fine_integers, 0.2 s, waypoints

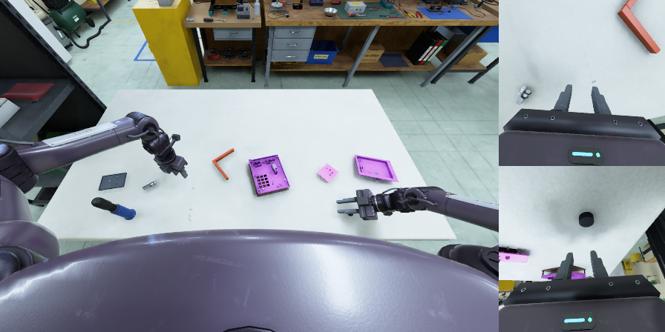R 326 -393 40, 11 68 -72, -99 17 0, 32. L 457 305 94, -5 -4 -100, -33 -94 6, 37. Base. Head 0 60. Camera 122 -1 750, 50 0 -87, 0 -100 0
32558,-39330,4031,-15999,18954,6499,3203,45732,30462,9419,30463,-5119,-714,3687,0,0,0,4,10476

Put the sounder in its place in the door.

32582,-39325,3741,-15986,18990,6419,3203,44816,39006,8594,28717,-10087,-812,3687,-13,61,2,3,10490
